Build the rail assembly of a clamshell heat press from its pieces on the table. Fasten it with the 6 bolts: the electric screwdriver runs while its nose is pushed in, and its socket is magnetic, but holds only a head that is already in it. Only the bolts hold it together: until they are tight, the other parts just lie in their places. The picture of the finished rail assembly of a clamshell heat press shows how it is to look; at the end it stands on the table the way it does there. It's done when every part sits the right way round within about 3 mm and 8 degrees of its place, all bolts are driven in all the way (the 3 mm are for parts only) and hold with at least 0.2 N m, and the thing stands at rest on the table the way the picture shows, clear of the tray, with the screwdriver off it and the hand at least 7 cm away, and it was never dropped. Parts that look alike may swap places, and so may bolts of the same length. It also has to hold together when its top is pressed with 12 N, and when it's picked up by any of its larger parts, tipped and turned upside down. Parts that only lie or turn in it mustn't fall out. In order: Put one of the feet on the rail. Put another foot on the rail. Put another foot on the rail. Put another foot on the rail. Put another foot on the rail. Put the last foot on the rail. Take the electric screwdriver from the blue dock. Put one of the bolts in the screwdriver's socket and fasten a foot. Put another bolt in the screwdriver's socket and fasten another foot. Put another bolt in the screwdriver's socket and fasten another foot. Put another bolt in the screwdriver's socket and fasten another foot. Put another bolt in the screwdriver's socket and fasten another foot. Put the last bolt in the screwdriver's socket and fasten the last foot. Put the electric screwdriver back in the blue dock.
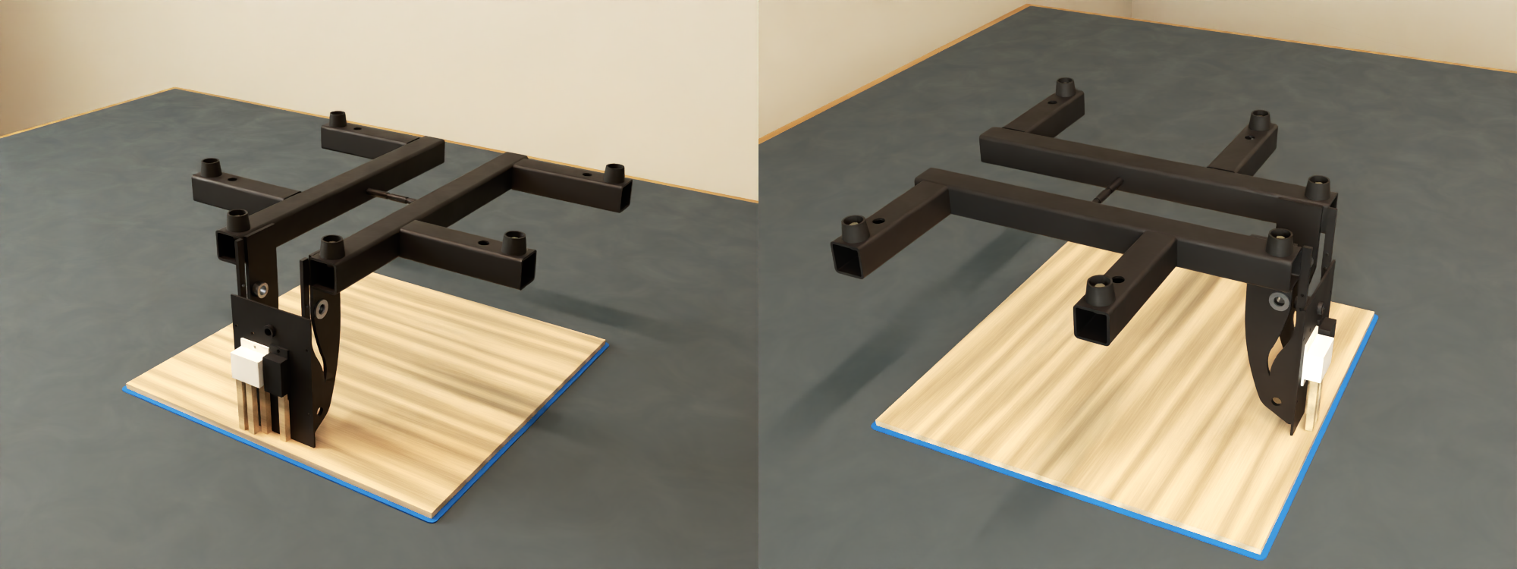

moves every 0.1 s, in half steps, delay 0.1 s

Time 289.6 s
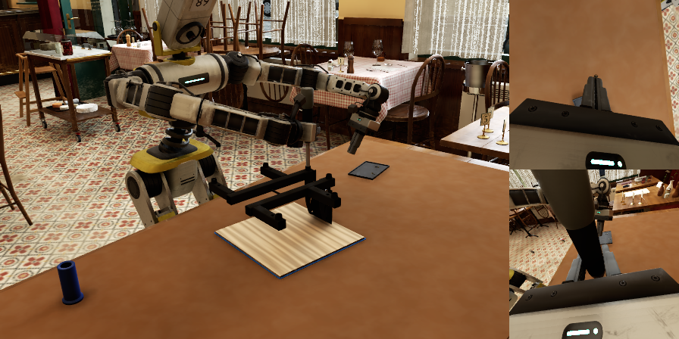C522 R536606589548525584587500450029e441572551 L574646652454587483463499593002e547594711

L453462458494494529500
L453462460494492529500
R500508500 L451464460494494529500e503500490
L451466460496494528500
R500508500 L453466460496494526500
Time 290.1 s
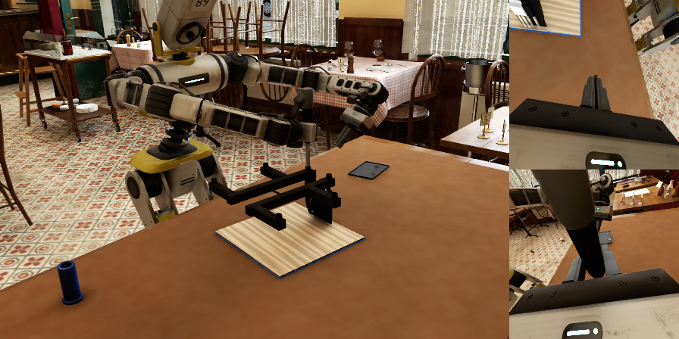C522 R536606589548525584587500450029e441573551 L560636640434571476458493591002e548595708

L457468463496494524500
R500508500 L461472467498496522500
L468474472498496520500
L474478476497498518500
R500508500 L480484481499498514500
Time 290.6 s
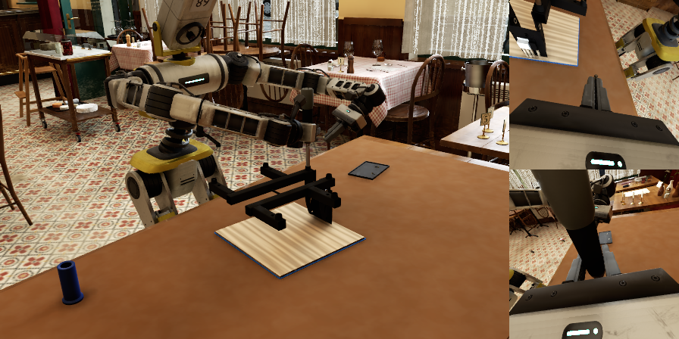C522 R536606589548525584587500450029e441573551 L549627631421555471457486589002e549597705

L485490487499498510500
L491496493
R500508498
L500500498
hold
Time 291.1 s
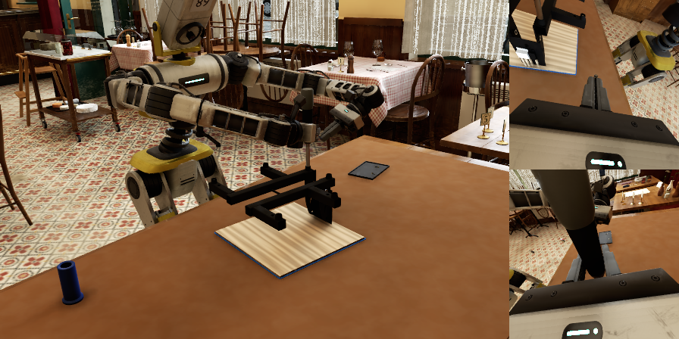C522 R536606589548525584587500450029e441573551 L547626630420552470457485589002e548598704

R500510500
hold
hold
hold
hold
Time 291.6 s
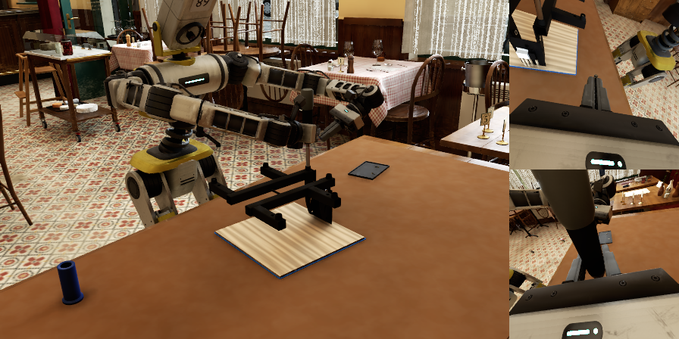C522 R536607589548525584587500450029e441573551 L547626630420552470457485589002e548598704

hold
hold
hold
R500510500
hold
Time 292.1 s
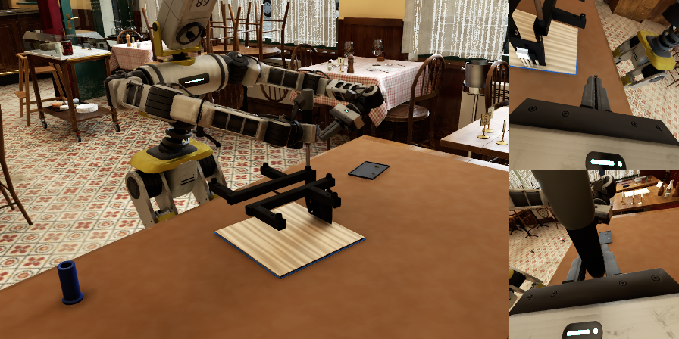C522 R536607589548525584587499451029e441573551 L547626630420552470457485589002e548598704

hold
hold
R500504500
R500498500
R500496500
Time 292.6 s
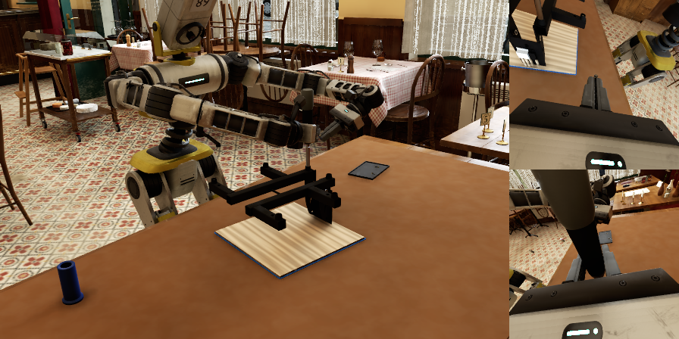C522 R536606590548526584587500450029e441573551 L547626630420552470457485589002e548598704

hold
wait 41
R500500500 L500500498
R500484500 L497500488
R498468502500498500500 L494500474
R497454508505492492500 L489500461502500500500
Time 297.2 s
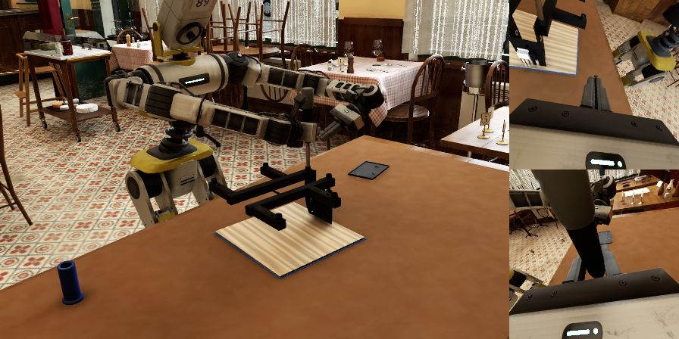C522 R536603590548526584587500451029e440571551 L547627627420552470457485589002e549599702

R496462520511486485500 L488502451
R496472526517482481500 L490504447
R496478530516480479500e521528514 L490504449
R495482533516482479500 L490502455
R495486535516482479500 L491502461
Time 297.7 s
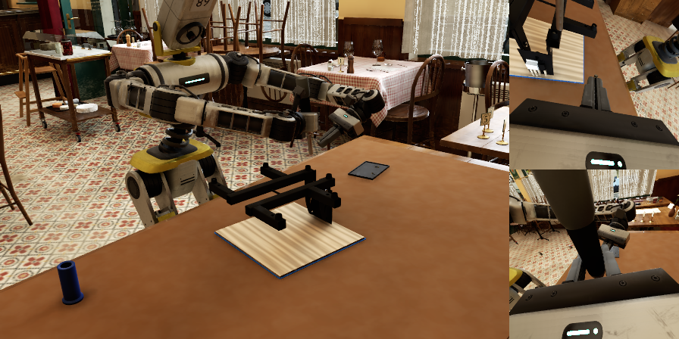C522 R535596596537509592593490463029e445577554 L544627615420552471457484589002e549600690

R495492533518484478500 L491502469502498500500
R496490530516484479500 L494502474
R498498524513488485500 L496502480
R501504516507494491500 L497500484
R500504506
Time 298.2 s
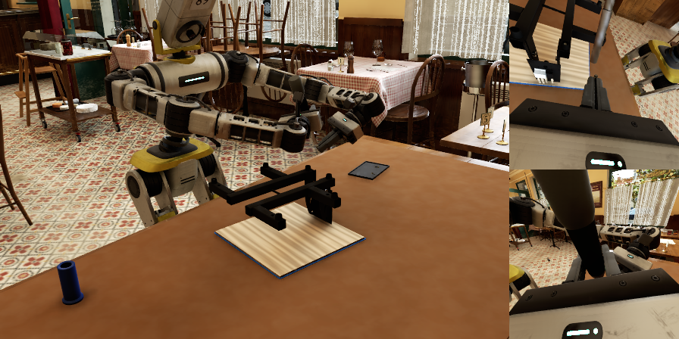C522 R534595603524489596594478474029e451586561 L543628607420553471456483588002e549600684

R500500502 L498500498
hold
L500498500
hold
hold
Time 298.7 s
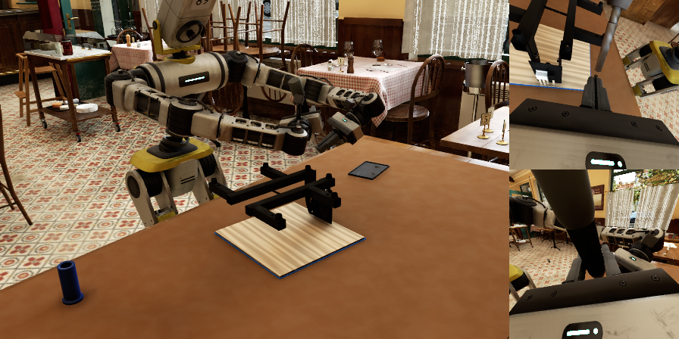C522 R534595604524489596594478474029e451586561 L542627606420553471456483588002e549600684

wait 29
L498498500
L496490496
L496488496
L496490496
L498494498
L502496500
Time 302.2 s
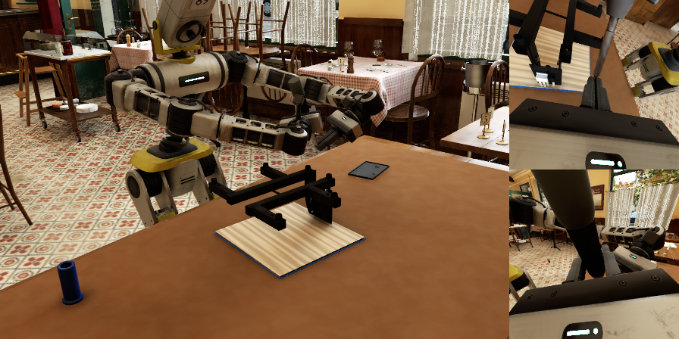C522 R534595604524489596594478474029e451586561 L542625606420553471456483588002e549600684

L502498502
L498498502
L496498500
L498500498
L502500496
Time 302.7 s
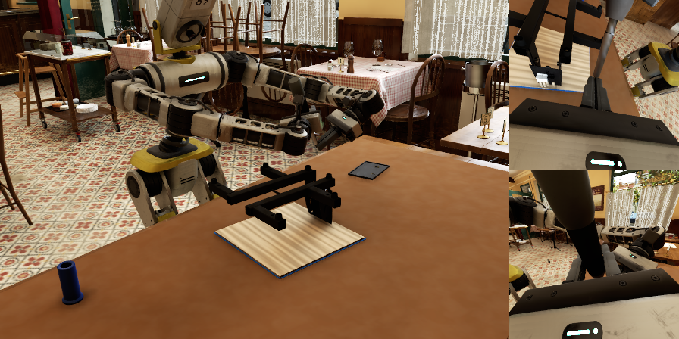C522 R534595604524489596594478474029e451586561 L541625606421553471456483588002e549600684

L502498500
R502498500502506502500 L500496502498492498500
R506498500507520508500 L500496500494480494500
R508498497509530511500 L498496498489470491500
R506498496511532511500 L498496498487466489500
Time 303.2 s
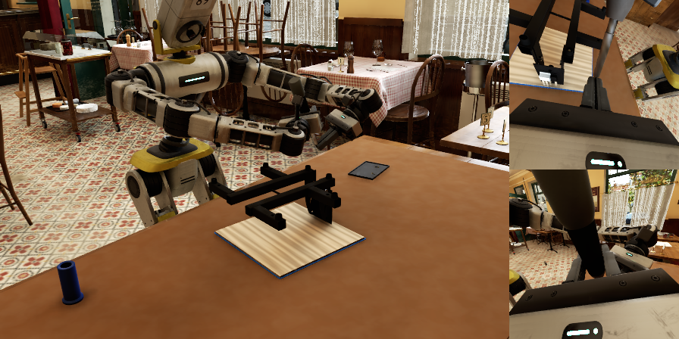C522 R535595604534487593591482464029e444586555 L542625605425554461447488584002e549600693

R508498495511534511500 L500498500489466489500
R508498495511534511500 L500498500489466489500
R508498495509534511500 L500500500489466489500
R508498495509534511500 L500500500489466491500
R506500494509528509500e469516488 L500500500491474493500
